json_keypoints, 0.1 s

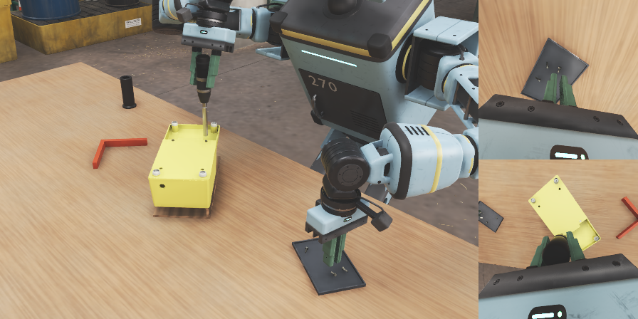R 509 -109 270, 33 11 -94, 31 -95 0, 32. L 556 312 42, 0 0 -100, 98 -21 0, 8. Base. Camera 1160 668 656, -61 -61 -51, -71 70 0
{"right": {"points": [469.2, -122.6, 382.4, 501.0, -84.4, 270.0, 517.3, -134.3, 270.0]}, "left": {"points": [556.5, 311.7, 161.8, 569.7, 308.7, 41.8, 542.6, 314.5, 41.9]}, "base": [0.0, 0.0, 0.000]}

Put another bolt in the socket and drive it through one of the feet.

{"right": {"points": [469.0, -122.6, 383.2, 505.7, -99.7, 270.8, 512.0, -118.9, 270.8]}, "left": {"points": [555.7, 312.4, 153.8, 569.2, 308.3, 33.8, 541.5, 316.5, 33.9]}, "base": [0.0, 0.1, 0.000]}
